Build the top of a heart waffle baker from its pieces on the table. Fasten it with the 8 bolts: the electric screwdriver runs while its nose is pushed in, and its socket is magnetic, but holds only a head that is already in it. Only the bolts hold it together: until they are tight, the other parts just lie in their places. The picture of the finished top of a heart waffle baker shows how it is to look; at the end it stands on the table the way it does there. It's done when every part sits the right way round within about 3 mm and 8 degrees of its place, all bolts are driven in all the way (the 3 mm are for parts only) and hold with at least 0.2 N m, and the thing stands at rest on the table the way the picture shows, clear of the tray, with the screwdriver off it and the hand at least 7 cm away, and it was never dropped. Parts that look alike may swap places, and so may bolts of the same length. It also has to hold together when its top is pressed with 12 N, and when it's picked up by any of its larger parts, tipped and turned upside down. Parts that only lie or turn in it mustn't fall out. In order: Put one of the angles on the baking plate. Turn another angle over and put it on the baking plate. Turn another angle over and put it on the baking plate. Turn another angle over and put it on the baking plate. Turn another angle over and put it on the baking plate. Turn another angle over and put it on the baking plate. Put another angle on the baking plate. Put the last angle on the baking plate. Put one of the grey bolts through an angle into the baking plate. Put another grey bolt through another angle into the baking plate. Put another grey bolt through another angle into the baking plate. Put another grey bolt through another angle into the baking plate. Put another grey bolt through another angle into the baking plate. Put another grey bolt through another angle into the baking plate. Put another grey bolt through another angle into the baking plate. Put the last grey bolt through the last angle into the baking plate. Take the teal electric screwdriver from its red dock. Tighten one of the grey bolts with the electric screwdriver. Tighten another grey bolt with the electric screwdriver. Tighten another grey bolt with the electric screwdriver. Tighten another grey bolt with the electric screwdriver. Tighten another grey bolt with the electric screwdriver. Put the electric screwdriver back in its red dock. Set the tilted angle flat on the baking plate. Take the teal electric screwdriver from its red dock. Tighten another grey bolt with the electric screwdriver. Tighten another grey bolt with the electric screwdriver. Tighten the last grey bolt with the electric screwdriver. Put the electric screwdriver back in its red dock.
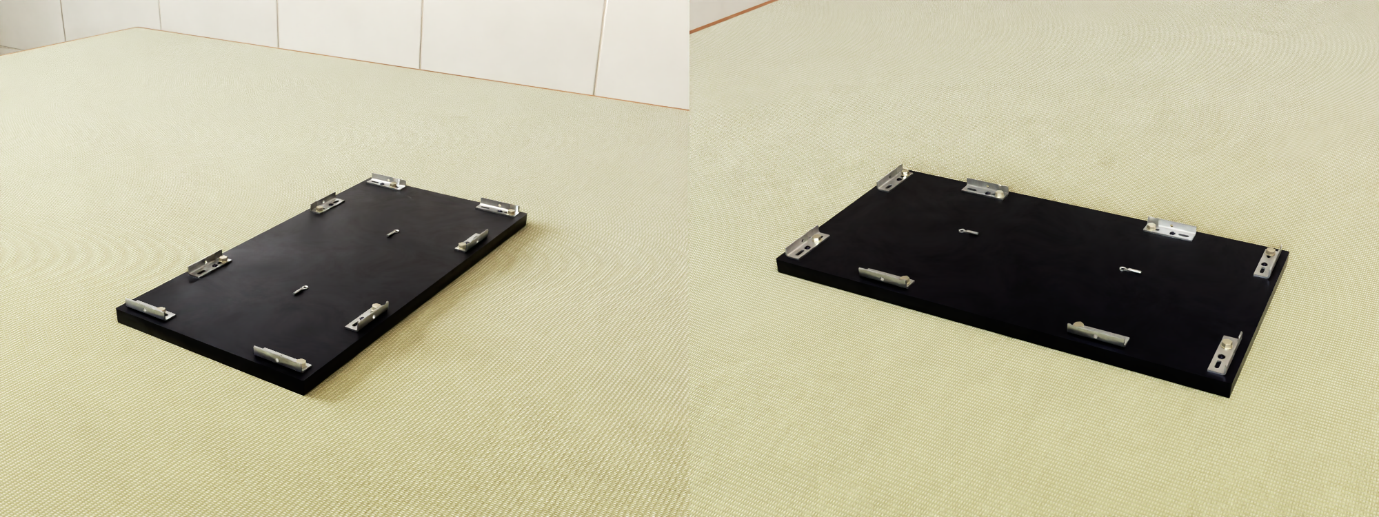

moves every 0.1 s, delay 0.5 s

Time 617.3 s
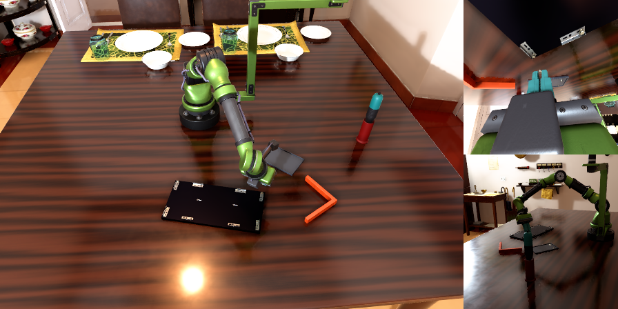C544 R526702430525586544413500550006e484615468

R481509475487492503500
R489512486492495501500
R495511495
R499506499
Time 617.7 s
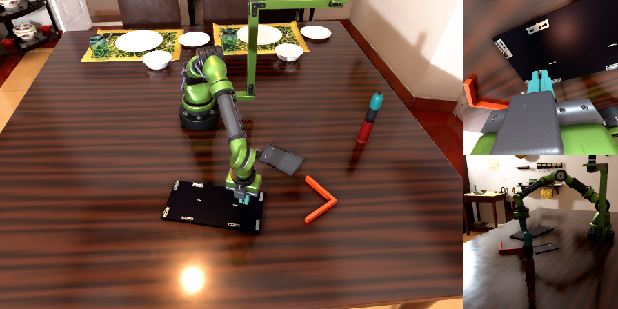C544 R507702408504599513404500529006e483613469

R500503500499500501500
hold
R500500501500500500500
hold
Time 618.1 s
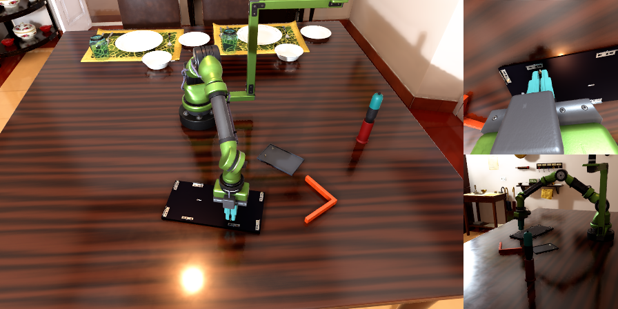C544 R498705397499600494402500518006e481613468

hold
hold
hold
hold
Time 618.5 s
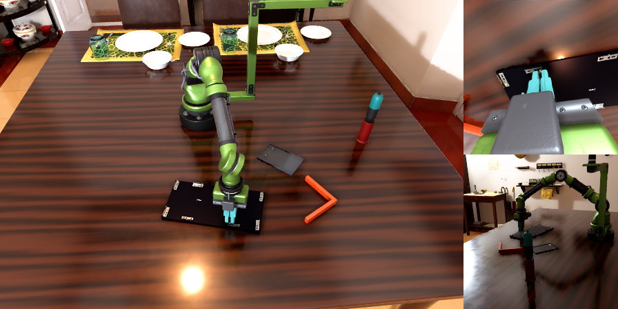C544 R497708397498600491401499517006e481613468

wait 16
R500501499
R500503499
hold
R500502500
R500502500
R500502500
R500502500
R500502500
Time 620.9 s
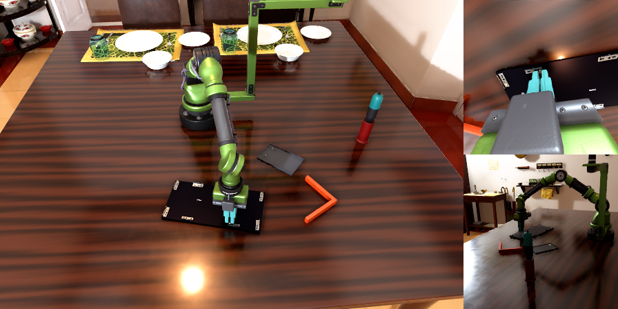C544 R497708396498600491401500517006e481614468

R500502500
R500502500
R500502500
R500502500
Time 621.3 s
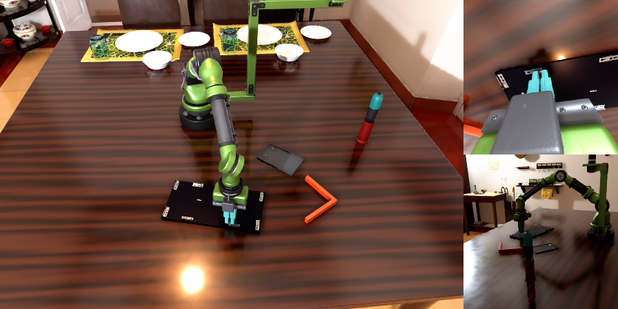C544 R497709396498600491401500517006e481614467

R500502500
R500503500
hold
hold
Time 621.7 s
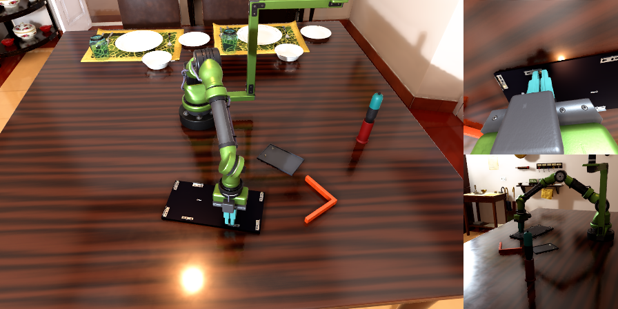C544 R497710396498600491401500517006e481614467

hold
hold
hold
hold
hold
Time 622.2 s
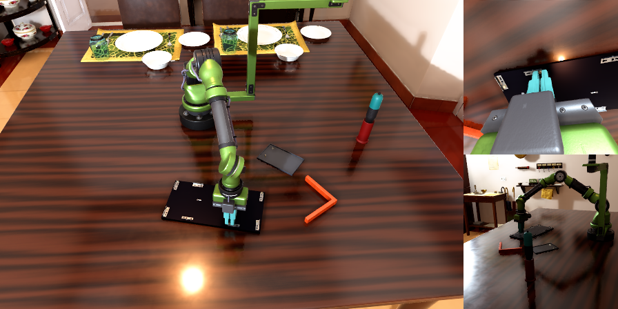C544 R497710396498600491401500517006e481615467

hold
hold
hold
hold
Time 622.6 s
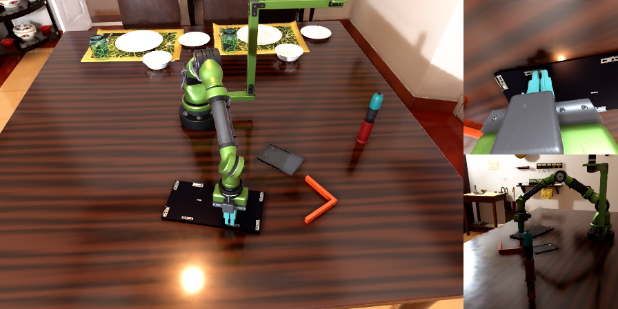C544 R497710396498600491401500517006e481615467

hold
Re504502500
hold
R500502500
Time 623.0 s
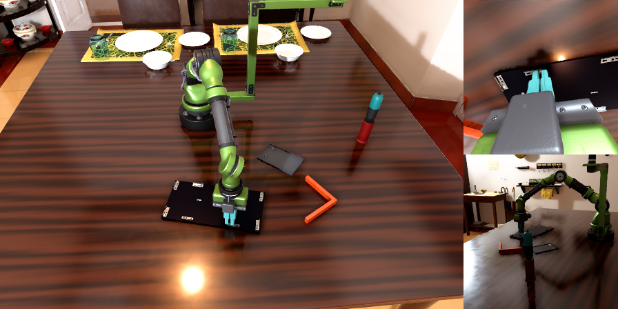C544 R497710396498600491401500517006e481615467

R500502500500500500504
hold
R500501500
R500500500501500500540
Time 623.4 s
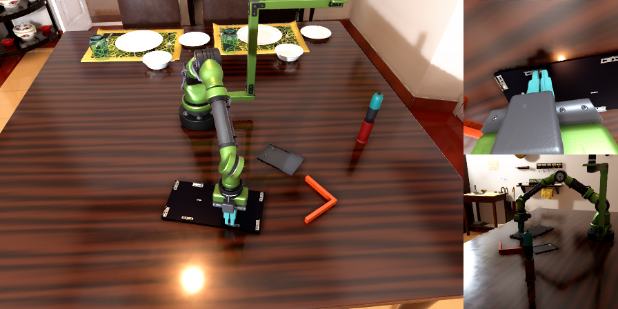C544 R497710396498600491401500517006e482615467

R500498500501500500540
R500496500500500500538
hold
hold
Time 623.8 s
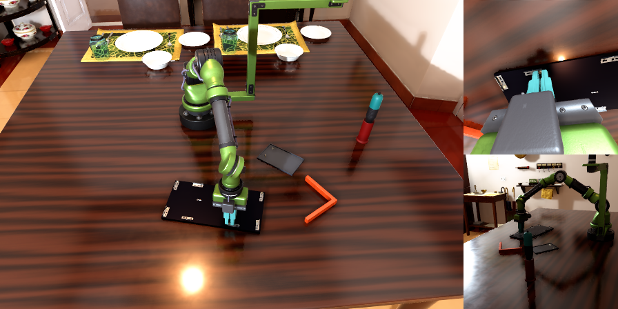C544 R497710396498600491401500517006e482615467

hold
hold
hold
hold
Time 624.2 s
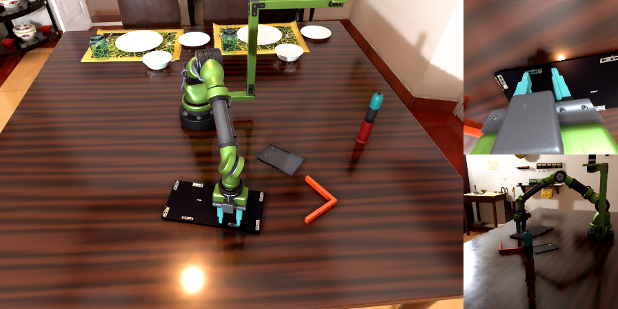C544 R497710396498600492401499517044e482614467

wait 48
R500498500
R500495500
R501490501500498500495
R501485503500496500500
R503486507500490500500
R506492512501482500500
R508496517501475500495
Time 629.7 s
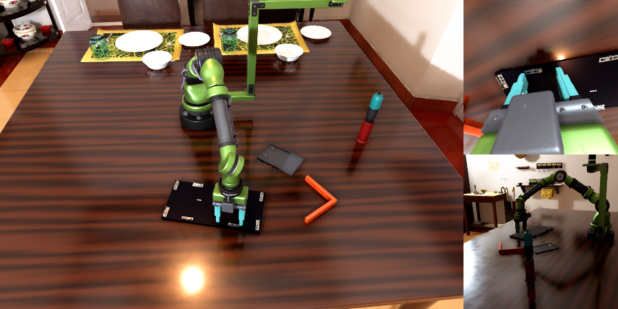C544 R497709396498600492401499517060e482614468

R509499521501470500500
R510500523502467500495
R510500524502465501500
R510500524502465501495
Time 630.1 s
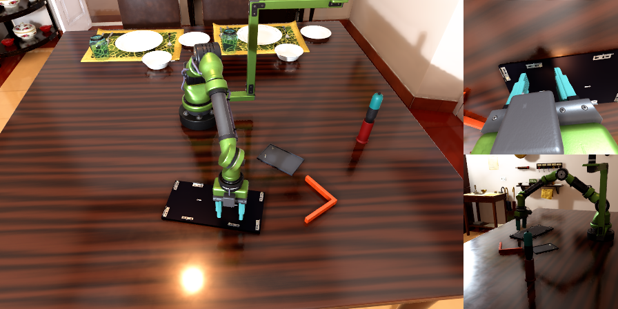C544 R498704397498600491401499512055e481611470

R511501524501466501500
R510501524501466501495
R510500524501465501500
R510500523501465501495
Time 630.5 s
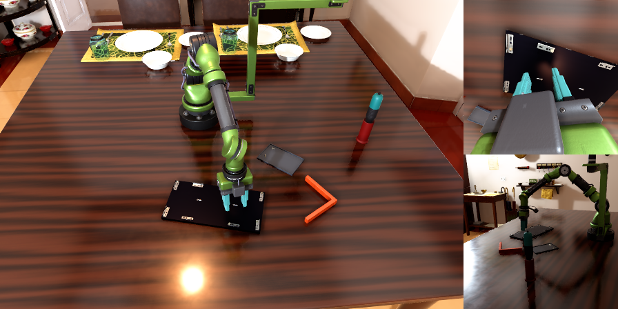C544 R501702406502600493404500472045e478606474

R509500523501466502500
R509500523501466502495
R510500523501466503500
R509500523500466505500
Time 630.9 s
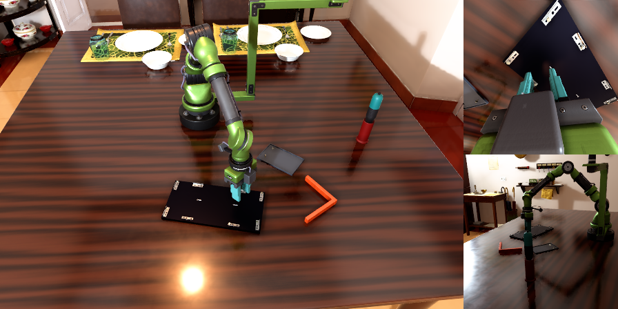C544 R506703416503600496432499426035e476602477

R509500523499465507500
R508500522498465507500
R509500522497466507500
R509500522496466507500
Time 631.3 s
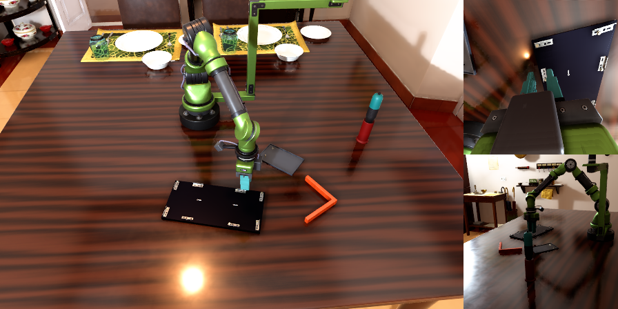C544 R510703427501600499480499402025e475599480

R509500522496466506500
R509500521495466505500
R510500520494466504500
R511500520494466503500
